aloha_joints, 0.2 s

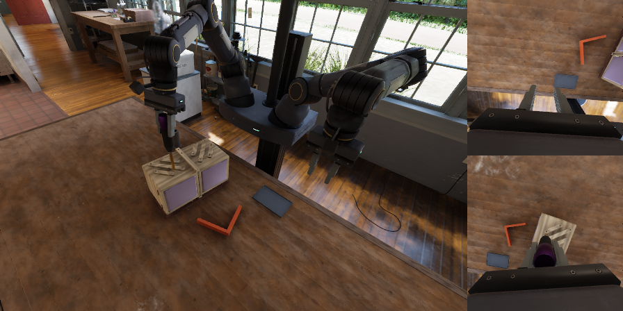R joints -29 53 -7 54 -15 71 14, 615 6 351, 18 5 -98, 25 -97 0, 29. L joints 68 39 79 81 121 -92 -173, 453 440 343, 0 0 -100, 0 -100 0, 36. Torso joints 588. Base. Camera 899 502 725, -59 -47 -65, -65 76 5
[1.189, 0.689, 1.377, 1.419, 2.120, -1.609, -3.011, 0.33, -0.508, 0.924, -0.120, 0.940, -0.268, 1.245, 0.237, 0.27, 0.588, 0.000, 0.000, 0.000]

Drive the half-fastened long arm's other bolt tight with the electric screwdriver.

[1.190, 0.690, 1.377, 1.420, 2.119, -1.607, -3.010, 0.33, -0.543, 0.865, -0.122, 1.053, -0.274, 1.205, 0.272, 0.18, 0.588, 0.000, 0.000, 0.000]
